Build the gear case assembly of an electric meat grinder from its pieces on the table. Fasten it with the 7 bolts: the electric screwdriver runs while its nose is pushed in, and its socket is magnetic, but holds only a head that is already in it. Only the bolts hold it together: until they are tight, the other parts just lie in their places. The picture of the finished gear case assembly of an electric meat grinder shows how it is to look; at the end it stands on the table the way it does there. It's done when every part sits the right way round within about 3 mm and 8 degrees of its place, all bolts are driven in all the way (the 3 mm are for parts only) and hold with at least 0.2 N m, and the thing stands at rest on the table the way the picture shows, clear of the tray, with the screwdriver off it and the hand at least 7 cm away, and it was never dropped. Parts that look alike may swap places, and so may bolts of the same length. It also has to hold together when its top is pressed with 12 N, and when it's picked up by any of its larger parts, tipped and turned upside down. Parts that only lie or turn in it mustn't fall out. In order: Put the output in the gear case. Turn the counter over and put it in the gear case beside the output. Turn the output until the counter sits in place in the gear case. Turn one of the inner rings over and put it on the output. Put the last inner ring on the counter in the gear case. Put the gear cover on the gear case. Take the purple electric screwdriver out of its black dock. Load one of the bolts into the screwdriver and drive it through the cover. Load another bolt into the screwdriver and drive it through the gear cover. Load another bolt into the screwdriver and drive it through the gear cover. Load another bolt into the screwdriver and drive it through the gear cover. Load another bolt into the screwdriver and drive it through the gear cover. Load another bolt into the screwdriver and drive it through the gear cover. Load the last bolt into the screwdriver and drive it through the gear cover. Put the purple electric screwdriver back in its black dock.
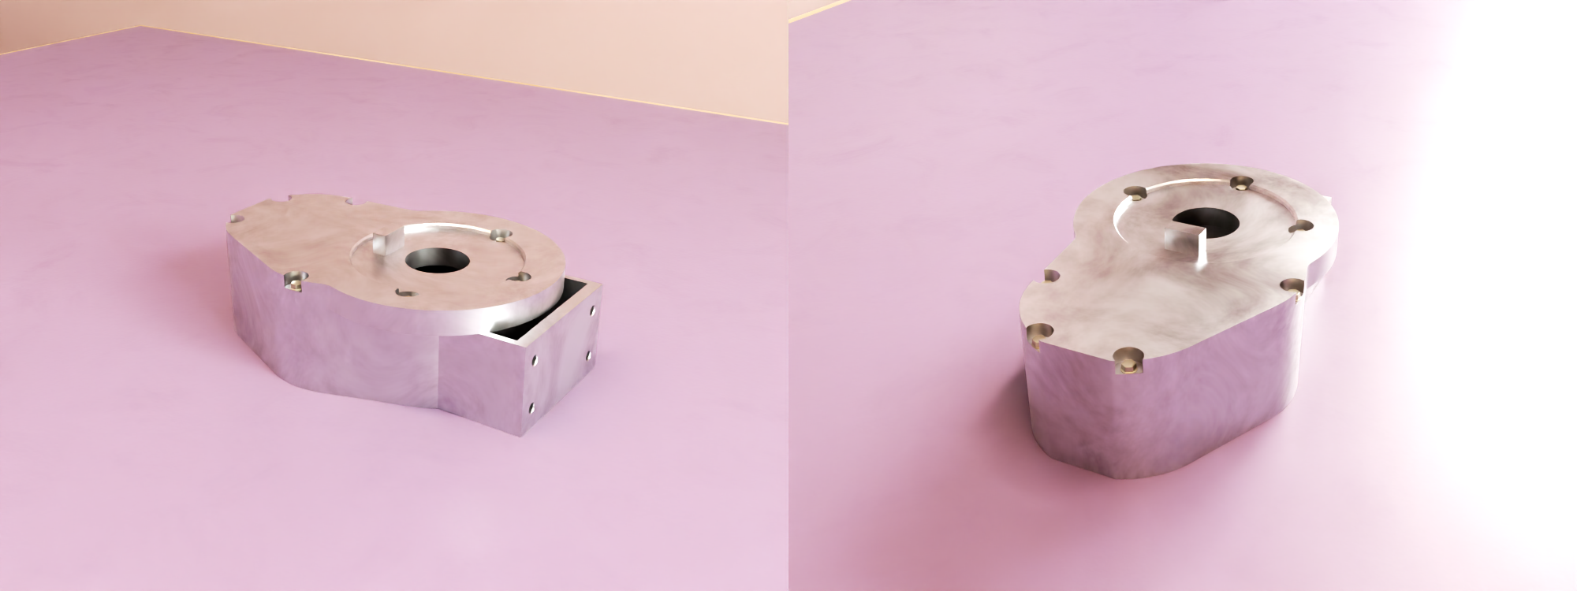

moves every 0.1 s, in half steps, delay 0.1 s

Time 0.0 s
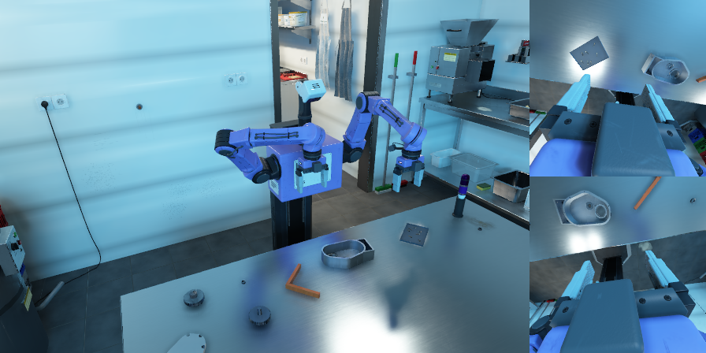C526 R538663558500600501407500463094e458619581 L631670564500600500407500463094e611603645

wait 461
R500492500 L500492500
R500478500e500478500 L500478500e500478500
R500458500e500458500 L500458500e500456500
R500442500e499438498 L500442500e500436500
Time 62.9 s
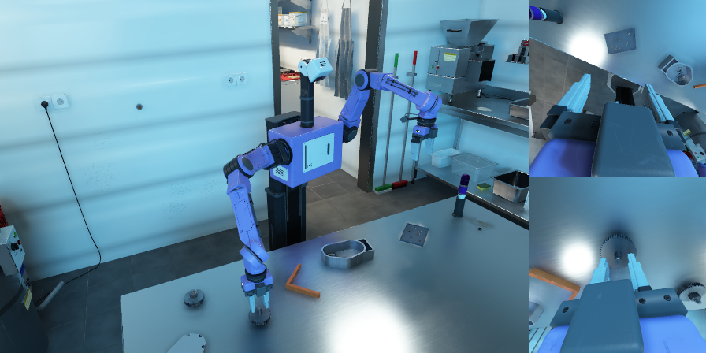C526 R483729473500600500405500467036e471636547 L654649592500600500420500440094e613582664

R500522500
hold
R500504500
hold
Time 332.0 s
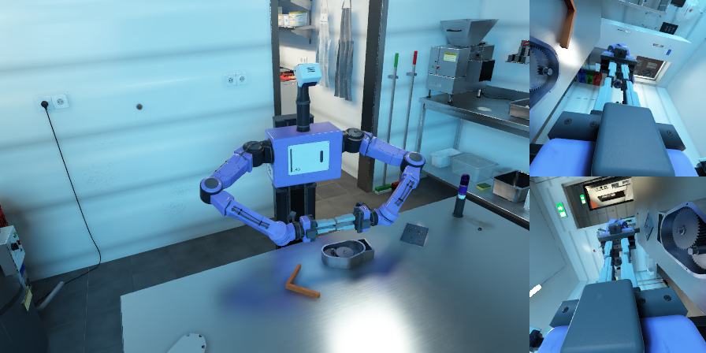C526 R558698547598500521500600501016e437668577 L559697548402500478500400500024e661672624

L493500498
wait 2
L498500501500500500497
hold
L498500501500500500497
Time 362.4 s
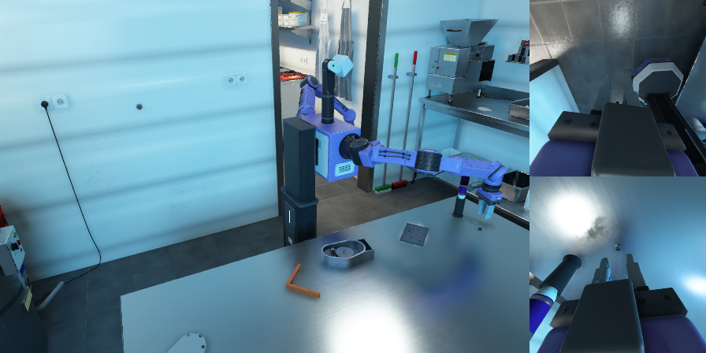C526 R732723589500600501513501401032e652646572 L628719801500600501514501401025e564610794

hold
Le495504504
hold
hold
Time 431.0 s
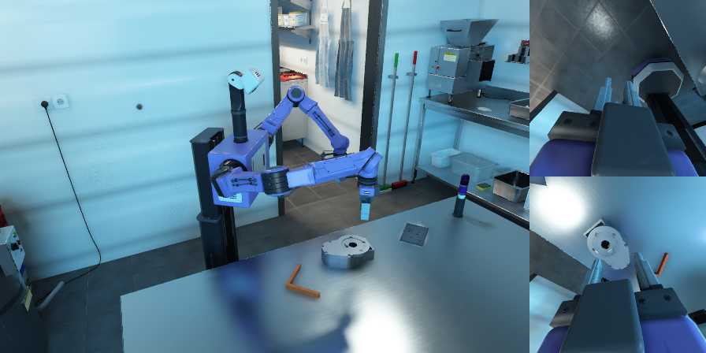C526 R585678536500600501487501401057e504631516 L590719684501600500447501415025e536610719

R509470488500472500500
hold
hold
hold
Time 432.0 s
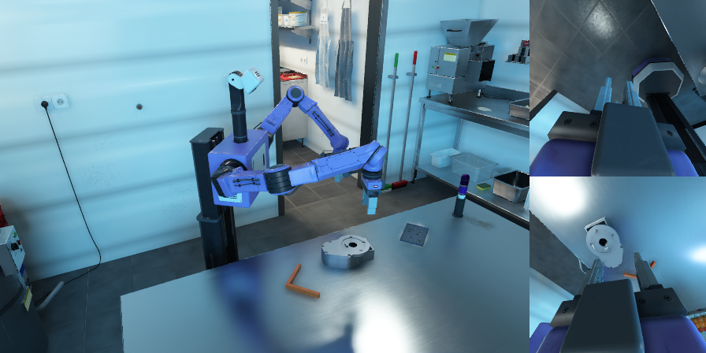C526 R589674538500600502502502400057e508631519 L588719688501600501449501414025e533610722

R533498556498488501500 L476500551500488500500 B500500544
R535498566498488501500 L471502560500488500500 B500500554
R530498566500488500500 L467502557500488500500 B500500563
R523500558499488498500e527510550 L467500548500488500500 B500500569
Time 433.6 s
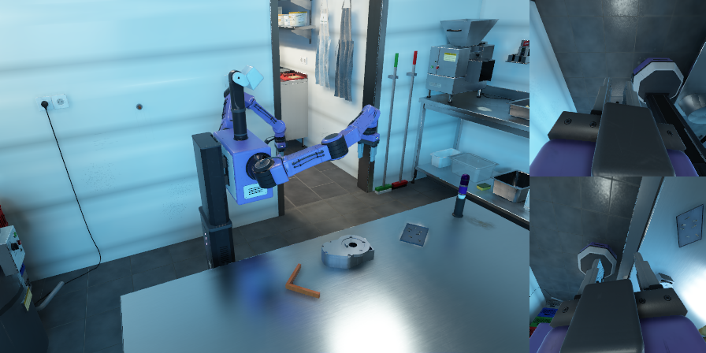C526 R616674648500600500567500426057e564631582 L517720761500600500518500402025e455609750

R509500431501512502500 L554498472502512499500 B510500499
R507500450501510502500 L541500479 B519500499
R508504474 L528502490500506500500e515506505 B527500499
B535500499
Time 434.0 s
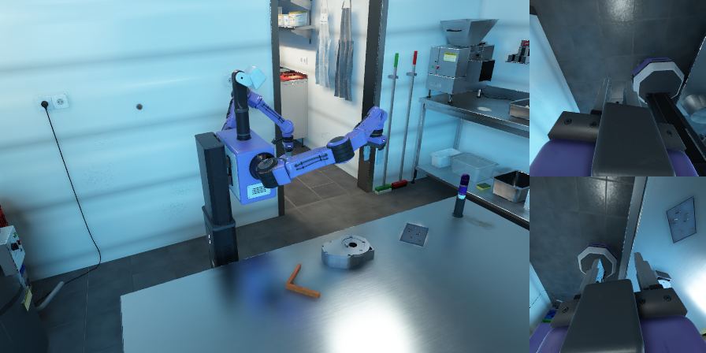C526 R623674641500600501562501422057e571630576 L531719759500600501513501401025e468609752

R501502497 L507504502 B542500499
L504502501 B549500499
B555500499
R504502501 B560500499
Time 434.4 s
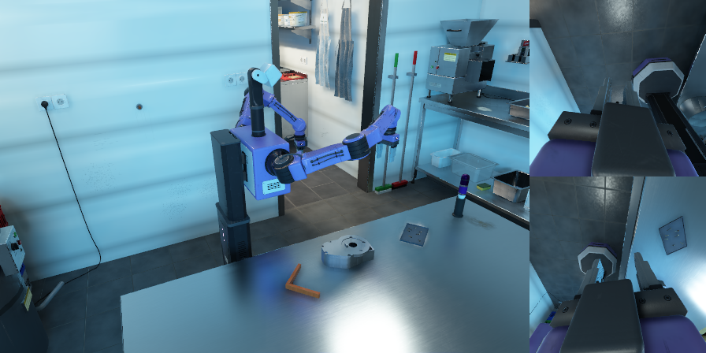C526 R642674648500600501562501421057e590630583 L551719766500600501512501401025e488610760

B564500499
B567500499
B569500499
B570500499
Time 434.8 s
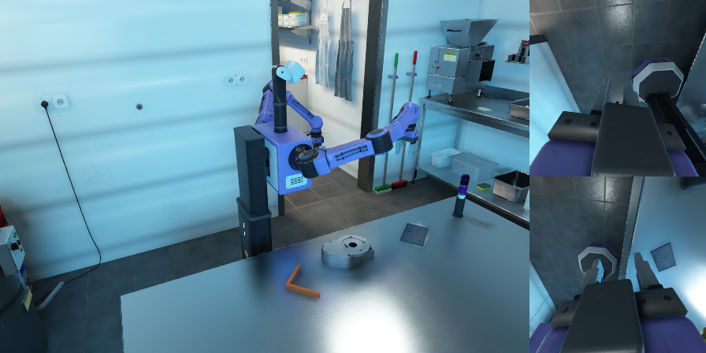C526 R669674658499600501562501421057e616630593 L579720777500600501511501401025e515610771

R500500500 L498500501 B571500500
B570500500
L498500501 B567500499
L499498498 B564500499
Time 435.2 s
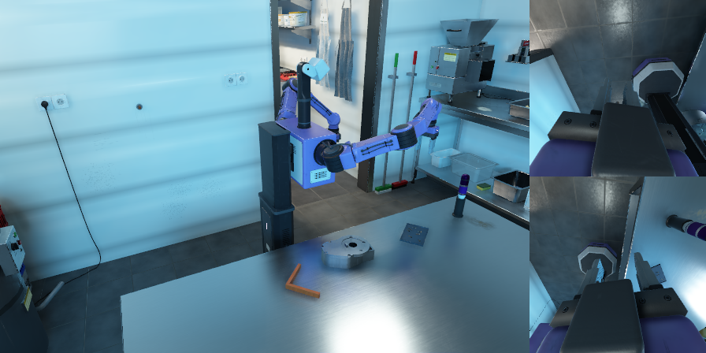C526 R698674669499600501561501421057e644630604 L607720788500600501511501401025e543610782

B560500499
L499498498 B555500499
B550500499
B543500500
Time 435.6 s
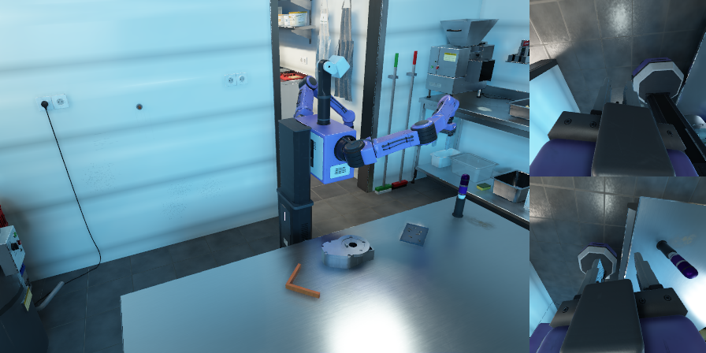C526 R721674678499600501561501421057e667630613 L630720797500600501511501401025e566610791

B536500500
L496498499 B528500500
B520500500
B511500500
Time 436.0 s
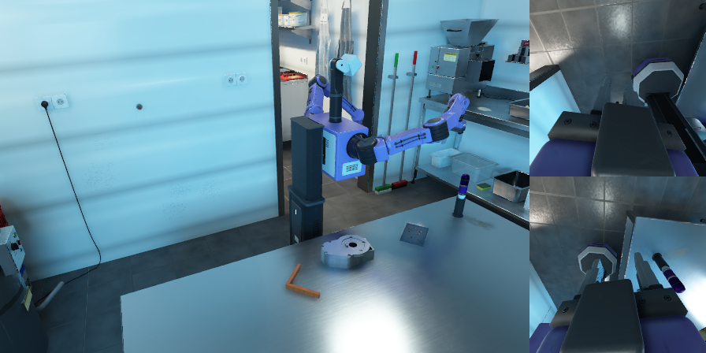C526 R733674682499600501561501421057e679630618 L642720802500600501511501401025e578610796

B504500497
R496498489499502498500 L504498494 B500500488
R498498467500506500500e499506473 L522498484500506500500 B499500472
R503500437500510500500 L547498470500510500500 B500500456
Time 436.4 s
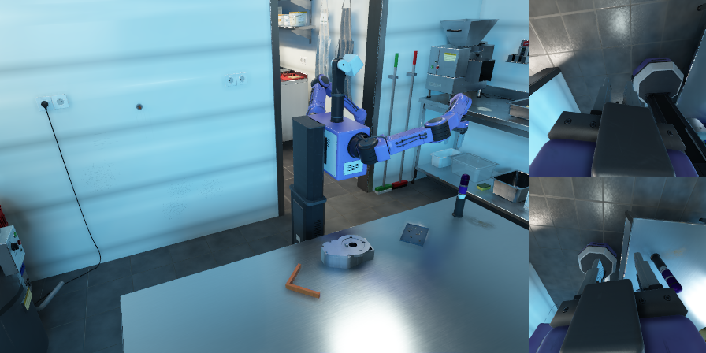C526 R733674675500600500557500418057e677630613 L648720799500600500506500400025e585610795

R503502416501514502500 L563498456500514500500 B500500443
R498502411500514500500 L565498451500516500500 B500500435
R488500426500514500500 L551498454500514500500 B500500431
R483498449500510500500 L531498468 B500500431
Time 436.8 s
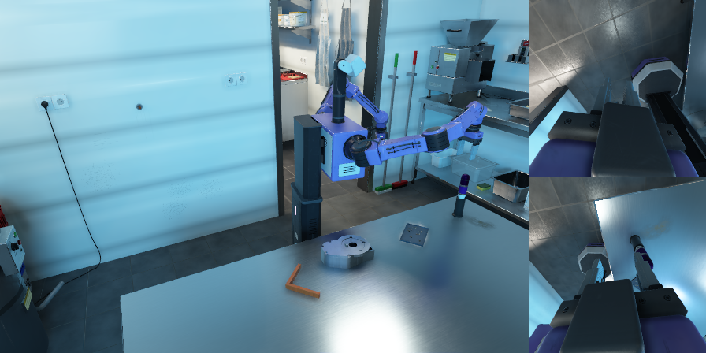C526 R728674631500600501533501406057e659630583 L679719773500600501479500402025e615611787

L513500483499504498500 B500500436
R498498501500500500500 L501500502 B500500445
R510500526500494500500e515504518 L486502520499496498500 B500500458
R520498550498490501500 L474500539500492500500 B500500472
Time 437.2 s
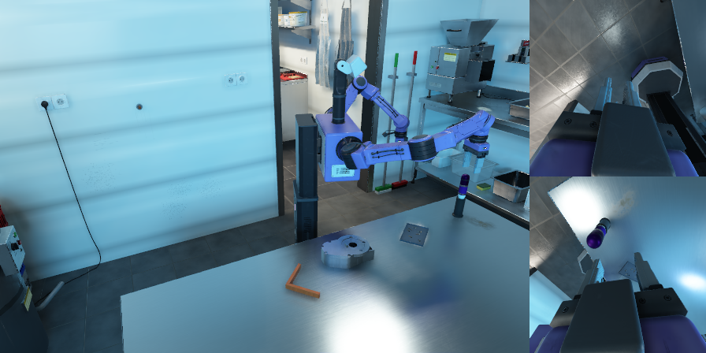C526 R717674604500600501516501401057e641631569 L695719752500600501462501408025e634611777

R530498570498488501500 L463500556500486500500
R534498581498486501500 L457502564500484500500
R530500576500486500500e538504557 L461502561500486500500
R521500552 L469500543500490500500
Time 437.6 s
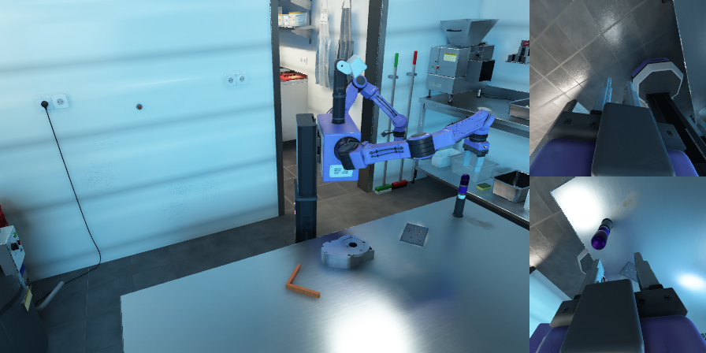C526 R721674613499600500521501402057e646630577 L690720760501600500468501405025e630610781

R511500526501494497500 L482498521
R505500509 L492498507e491502512
hold
R499500504500500500500
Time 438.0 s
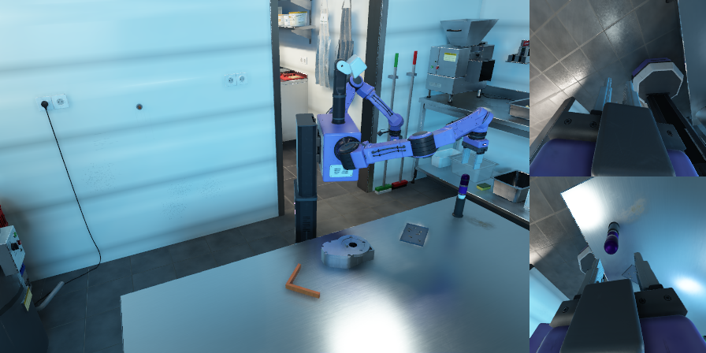C526 R722674617500600501524501403057e648631579 L688719762501600501470501405025e627610783

R499500503
hold
hold
hold
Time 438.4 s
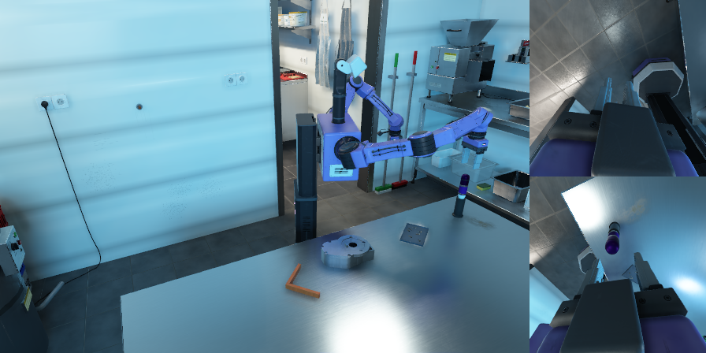C526 R722674617500600501524501403057e648631579 L688720763501600501470501405025e627610783

R499500498 L499500498
R500500500 L500500500
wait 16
R499508503
R500520506
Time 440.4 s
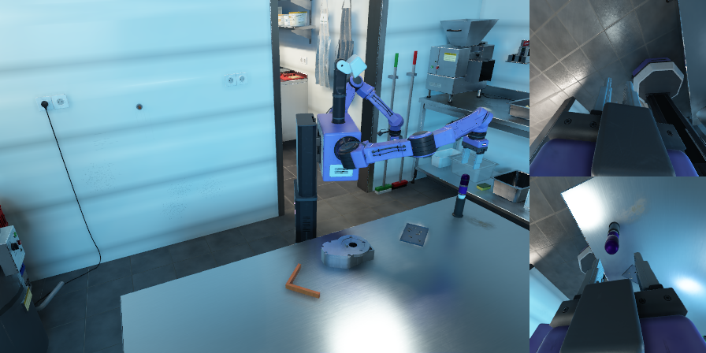C526 R722674617500600501524501403057e648631579 L688720763501600501470501405025e627610783

R502538510
R502552512
R500562513
R500568513e507532495
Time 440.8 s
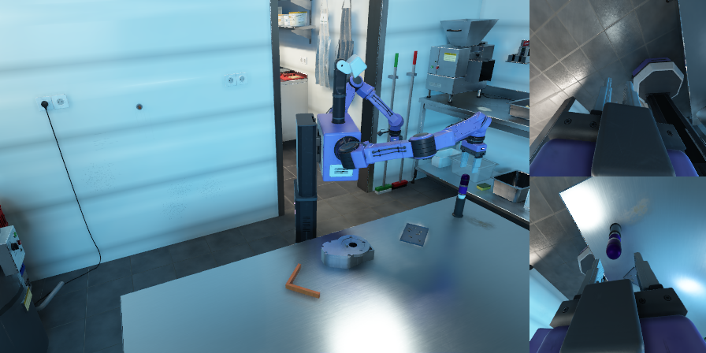C526 R723682619500600501524501403057e648633579 L688720763501600501470501405025e627610783

R501570508
R499574504
R500576500
R499576498
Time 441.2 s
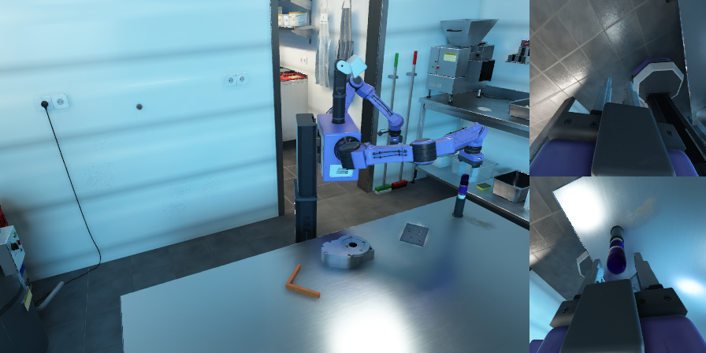C526 R723695620500600501524501403057e649639578 L688720763501600501470501405025e627610783

R500570500e504534494
R498558501
R499542503
R500526500
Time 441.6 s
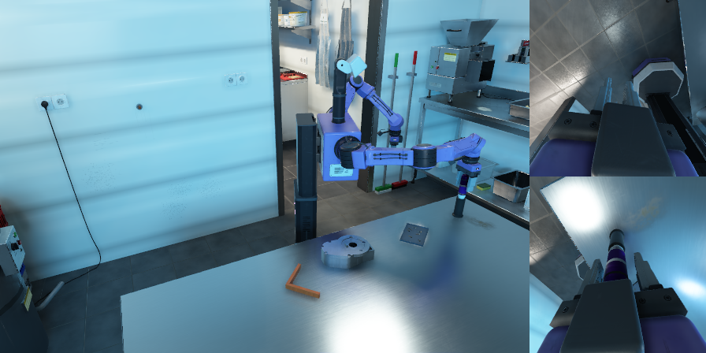C526 R723706620500600501524501403057e650644578 L688720763500600501470501405025e627610783

R500512500
hold
hold
R500500500
R500500500500500500460
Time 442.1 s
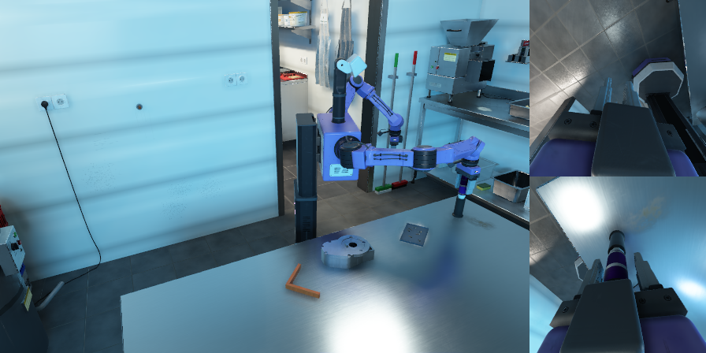C526 R723707620500600501524501403057e650644578 L688720763501600501470501405025e627610783

R500500500500500500460
R500500500500500500460
R501500497500500500490
R501500497500500500490
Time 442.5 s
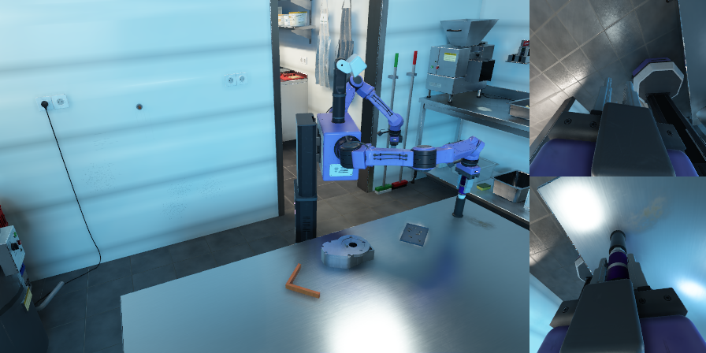C526 R723707620500600501524501403035e650644578 L688720763501600501470501405025e627610783

R501500497500500500490
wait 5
R501500497497500499500
hold
hold
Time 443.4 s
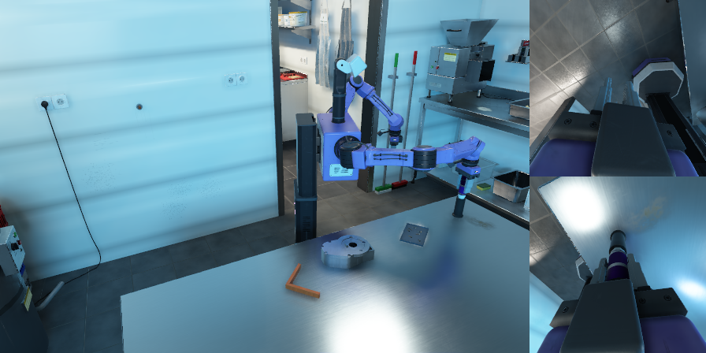C526 R723707620499600502524502403035e650644578 L688720763501600501470501405025e627610783

hold
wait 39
R501496496 L500494500
R501488497 L500486500
R501474497 L500474500
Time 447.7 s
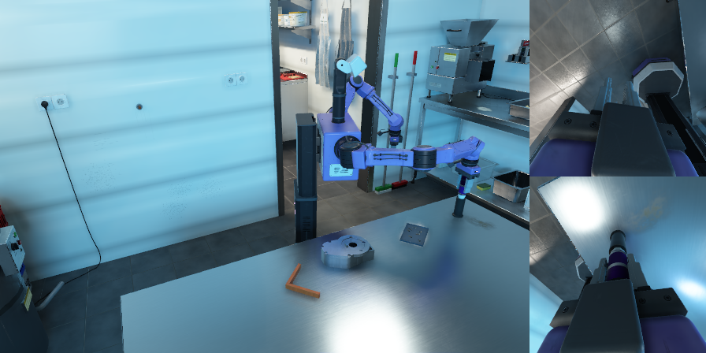C526 R723707620499600501524501403035e650644578 L688719763501600501470501405025e627609783

R501456497 L500464500
R498438501e496478501 L498460501
R498426501 L497462499
R498420501 L497472499
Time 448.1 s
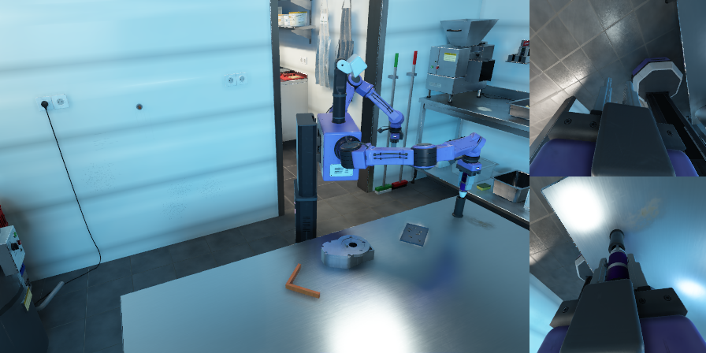C526 R723700620500600501524501403035e650641578 L688713763501600501470501405025e623607783

R500418500
R498418501
R499418503e497468510
R499416503
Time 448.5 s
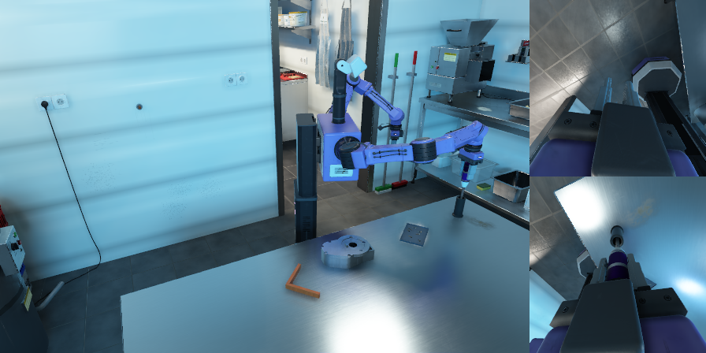C526 R723686620500600501524501403035e649634579 L688711762500600501470501405025e623606783

R499418503
R500430500
R500446500
R499466498
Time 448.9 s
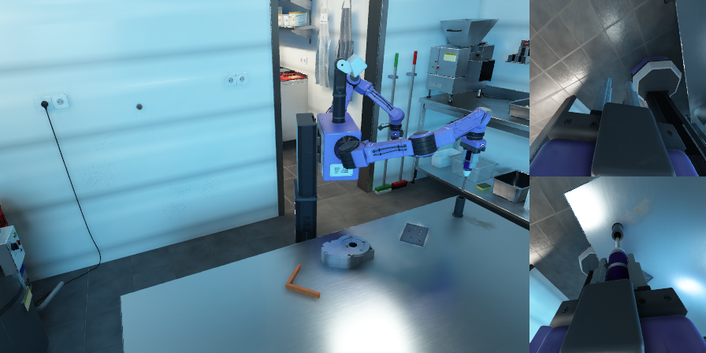C526 R723673620500600501524501403035e648629582 L688711763500600501470501405025e623606783

R500482500
hold
hold
hold
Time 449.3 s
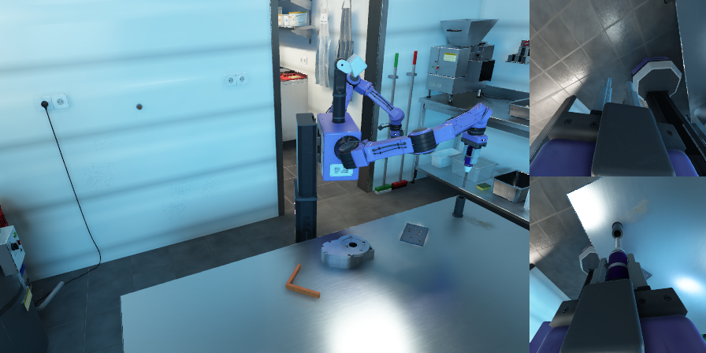C526 R723671620500600501524501403035e648628582 L688711763500600501470501405025e623606783

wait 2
R497496497 L499500498 B500500496
R493496488500502500500 L505500492500502500500e504506499 B500500488
R488498472500506500500 L514500480500506500500 B500500478
R482498457502508499500 L522498466500508500500 B500500468
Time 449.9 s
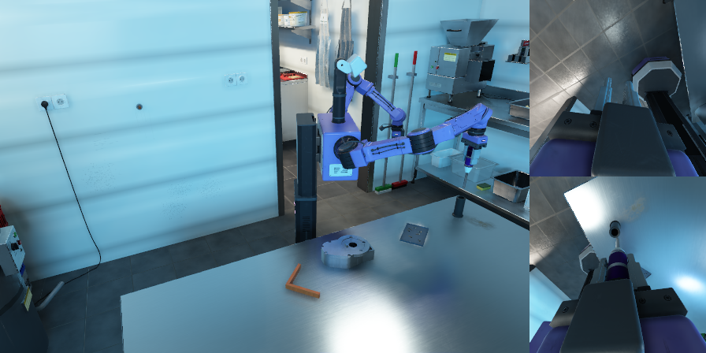C526 R720670614500600500520500402035e644628578 L692711758501600500466500406025e627607781

R479498448502510499500 L525498457500510500500 B500500459
R476498445500510500500e474504458 L526498454500510500500 B500500452
R473498450501510502500 L522498456500510500500 B500500445
R472496457501508502500 L519500459500510500500 B500500438
